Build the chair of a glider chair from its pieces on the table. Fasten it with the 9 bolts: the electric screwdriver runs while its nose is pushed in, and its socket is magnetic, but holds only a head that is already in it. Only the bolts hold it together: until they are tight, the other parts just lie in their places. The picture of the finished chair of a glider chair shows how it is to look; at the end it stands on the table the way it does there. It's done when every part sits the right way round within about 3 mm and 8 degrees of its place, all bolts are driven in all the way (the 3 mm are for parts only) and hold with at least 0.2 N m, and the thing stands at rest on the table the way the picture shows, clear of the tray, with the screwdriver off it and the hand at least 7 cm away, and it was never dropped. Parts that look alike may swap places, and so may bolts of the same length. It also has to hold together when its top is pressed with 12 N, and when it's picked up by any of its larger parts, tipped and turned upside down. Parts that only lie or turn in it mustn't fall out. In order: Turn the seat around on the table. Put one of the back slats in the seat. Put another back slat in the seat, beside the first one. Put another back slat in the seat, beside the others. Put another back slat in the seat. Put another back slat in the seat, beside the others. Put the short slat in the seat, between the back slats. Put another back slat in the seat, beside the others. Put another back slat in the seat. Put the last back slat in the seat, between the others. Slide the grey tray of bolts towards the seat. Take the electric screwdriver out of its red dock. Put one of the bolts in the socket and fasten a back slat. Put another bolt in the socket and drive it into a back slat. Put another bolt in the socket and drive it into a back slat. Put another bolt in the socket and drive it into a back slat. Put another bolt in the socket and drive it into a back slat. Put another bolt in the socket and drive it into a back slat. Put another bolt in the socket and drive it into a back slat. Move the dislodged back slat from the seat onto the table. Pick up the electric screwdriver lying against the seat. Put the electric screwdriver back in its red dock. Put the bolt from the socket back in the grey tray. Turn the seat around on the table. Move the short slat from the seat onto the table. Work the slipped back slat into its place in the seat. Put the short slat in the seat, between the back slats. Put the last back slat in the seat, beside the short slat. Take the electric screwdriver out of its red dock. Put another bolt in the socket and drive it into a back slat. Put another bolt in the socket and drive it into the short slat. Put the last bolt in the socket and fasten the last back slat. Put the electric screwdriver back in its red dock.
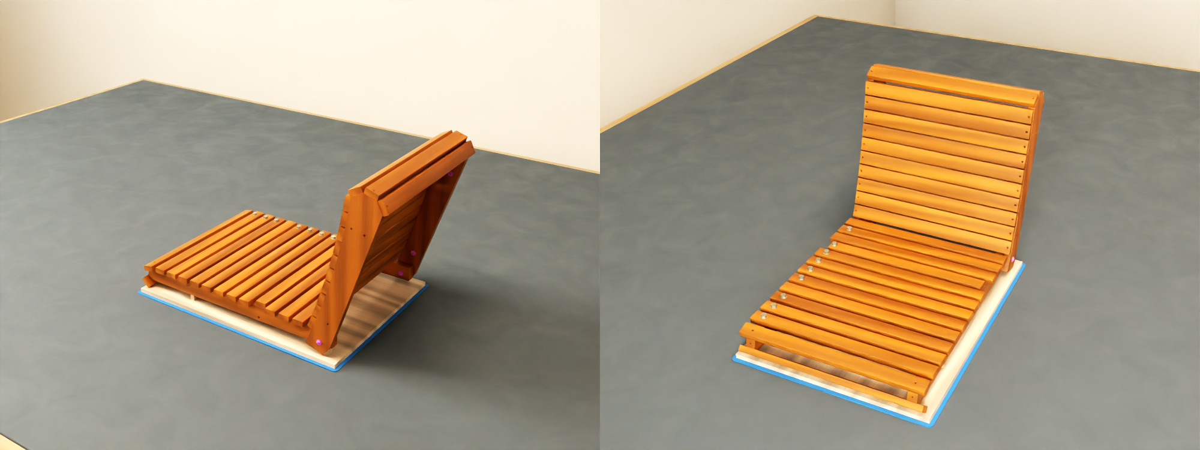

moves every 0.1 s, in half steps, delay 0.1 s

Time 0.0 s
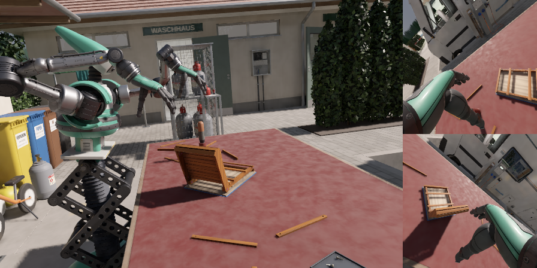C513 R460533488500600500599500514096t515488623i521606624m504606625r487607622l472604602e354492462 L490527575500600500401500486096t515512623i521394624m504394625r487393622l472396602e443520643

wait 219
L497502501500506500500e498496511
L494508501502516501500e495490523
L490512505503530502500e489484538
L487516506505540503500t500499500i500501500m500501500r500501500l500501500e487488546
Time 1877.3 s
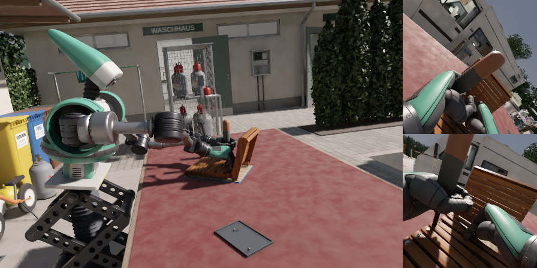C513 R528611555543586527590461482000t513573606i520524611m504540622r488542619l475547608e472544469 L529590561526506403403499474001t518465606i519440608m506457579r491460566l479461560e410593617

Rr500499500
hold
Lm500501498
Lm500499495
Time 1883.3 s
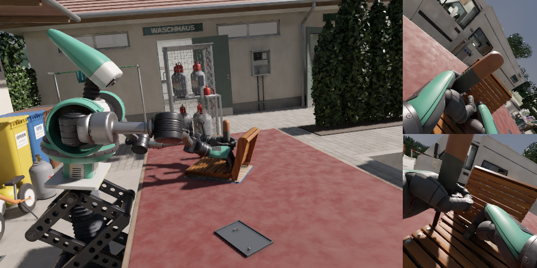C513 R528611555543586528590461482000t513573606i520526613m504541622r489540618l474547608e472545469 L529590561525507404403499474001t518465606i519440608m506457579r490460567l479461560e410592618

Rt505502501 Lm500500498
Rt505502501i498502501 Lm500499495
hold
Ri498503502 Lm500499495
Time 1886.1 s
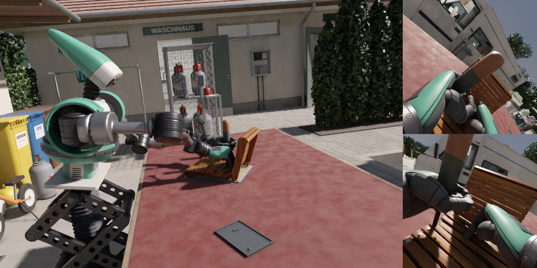C513 R528611555543586528590461482000t513573606i520526613m504541623r489540618l474547608e472545469 L529590561526507404403499474001t518465606i519440608m506458580r490460567l479462560e410592618

Lm500499496
Ri499502501m501497496r500504501l498503501
hold
Ri499502502m501495496r500501501l498502501 Lm500500498
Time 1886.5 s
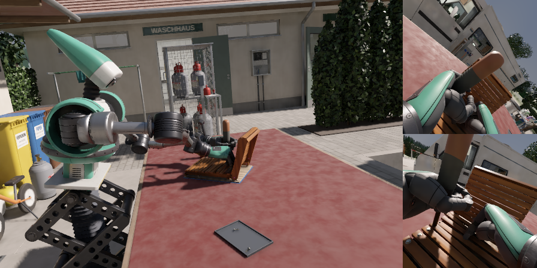C513 R528611555543586528590461482000t513574606i520525613m504541623r489540618l474547608e472544469 L529590561526507404403499474001t518465606i519440608m506458579r490460567l479462560e410592618

Ri499506504m501498497r499506502l497505502 Lm500499495
Ri498504503m501496497r499503502l498503502 Lm500499495
Rm501495496
hold
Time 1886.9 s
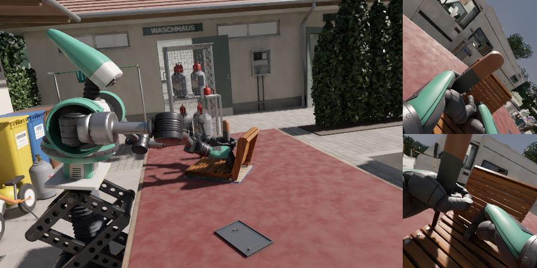C513 R528611555543586527590461482000t513573605i521523611m504541622r489540618l475546608e471545469 L529590561526507404403499474001t518465606i519440608m506457580r490460567l479462560e410592618

Ri499506504m501498497r500505500l497505501 Lm500501497
Ri499505504r500503500l497504501 Lm500499495
hold
Lm500500498
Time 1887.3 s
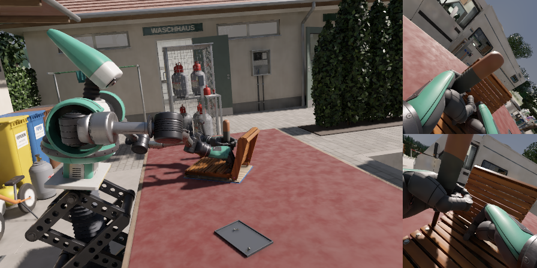C513 R528611555543586527590461482000t513574605i520524611m504540622r489540617l475546607e472545469 L529590561526507404403499474001t518465606i519440608m506458579r490460566l479461560e410592618

Ri499506504r499506502l498506502 Lm500499496
R498510503i498504503m501495497r499503502l498503502 L500498500m500501497
R495512504m501497497r499506503l498504502 L500496500m500499495
R495514504i498506504 L500494500m500499495
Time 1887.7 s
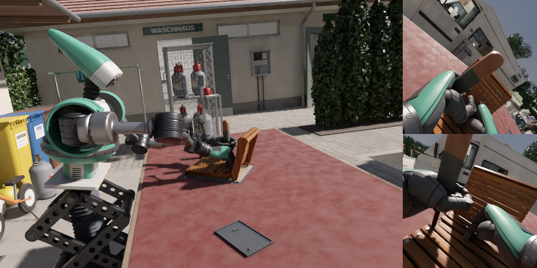C513 R528611555542586528590461482000t513573605i521523611m504541622r489539617l475546607e471545469 L529590561526507404403499474001t518465606i519440608m506458580r490460566l479462560e410592618

R495518504i499504503m501496496r500501501 Lm500500498
Rm501495497l497503501 Lm500499496
R495518504i499505505 L500496500
Rm501496497 Lm500500498
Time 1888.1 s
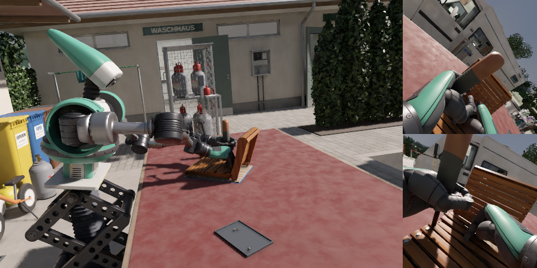C513 R528611555543586527590461482000t513574606i520523611m504540622r489539618l475545607e471545469 L529590561525507404403499474001t518465606i519440608m506458579r490460567l479462560e410592618

Rt505501502i499506504m501499497r499505502l497504502 Lm500499495
Ri499503502m501496495r499503501
Rt505502501r500502501 Lm500499495
Rm501496497
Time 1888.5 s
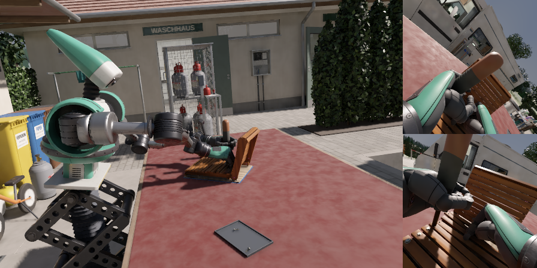C513 R528611555543586528590461482000t513573607i520523610m504540622r489540618l475546608e471545469 L529590561525507403403499475001t518465606i519440608m506457579r490460566l479461560e410592618

Ri498507505m501499498r499505501l497506502
Ri498505505m501496497r499503501l497504502
Rt504496505i499511508m500501499r499508502l497508502
Rt505501502i499505504m501496497r500502502l497504502 Lm500501497
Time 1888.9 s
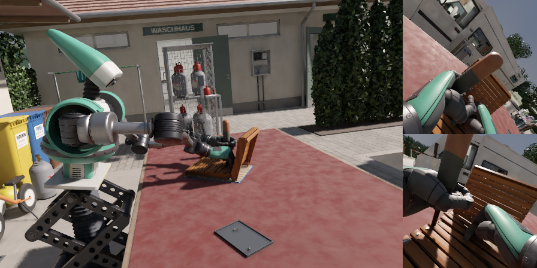C513 R528611555542586528590461483000t513574606i520525612m504541623r489541618l475547608e471545470 L529589561525507403403499475002t518465606i519440608m506457580r490460566l479461560e410592618

Rt505501501i499501500m502494495l498502501 Lm500500495
Rt506502501i499498499m502493495r500501501 Lm500500495
Rt506502502r500501501
Ri499504502m501495496r500503501l498504501 Lm500499495
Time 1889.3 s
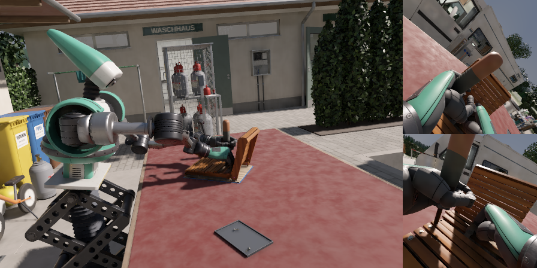C513 R527613556542586527590461483000t512572606i519525612m504542622r489541618l474547608e471546470 L529589561525506403403499475001t518465606i519440608m506458580r490460566l479461560e410592617

Rm501497496r499505501l498505501
R505502496t506502504i498501501m502493496r500500501l499501501
Ri499503503m502493496r500501501
Rt506501505r500501501
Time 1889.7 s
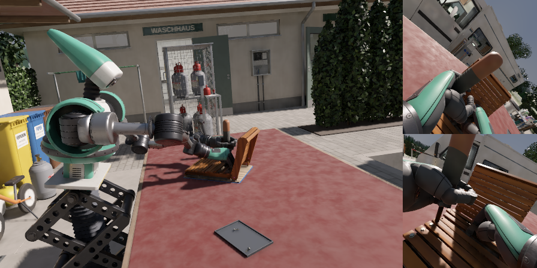C513 R527613556542586527591461483000t511573604i520525612m503544622r489542618l474549608e471546470 L529589561525507403403499475001t518465606i519440608m506458580r490460566l478461560e410592618

Ri499503501m502495496r500503501l499504500 L500496500m500499495
L500494500
Rt506502503i498501500m502493496r500501501l499500500 Lm500499494
Ri498503503 Lm500499495
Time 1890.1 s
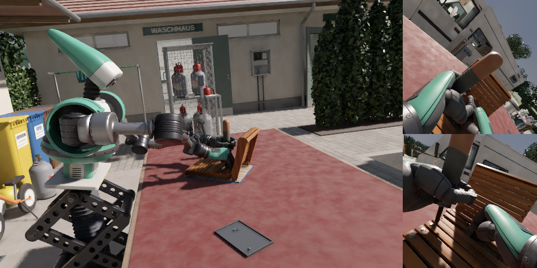C513 R527613556542586527590461483000t512572606i520525612m504542621r489542618l474549608e471546470 L529589561525506403403499475001t518465606i519440608m506458580r490460566l479461560e410592618

Ri499507505m501496497r500503501l499504501
Ri499506504
Ri499504502 L500496500
Ri498506504 Lm500499494
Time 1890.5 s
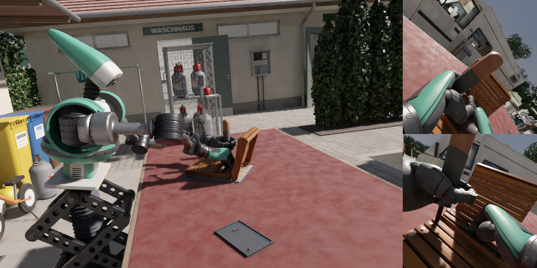C513 R527613556542586527591461483000t512572605i521524611m504543621r489542618l474549608e471546470 L529589561525506403403499475001t518465606i519440608m506458580r490460566l478461560e410592618

Ri498505504m502493498r500501501l499502501 Lm500500495
Ri498505504r500501501l499499501
Ri499507505m502495498r500503501l499503501 Lm500499494
Rm502495496
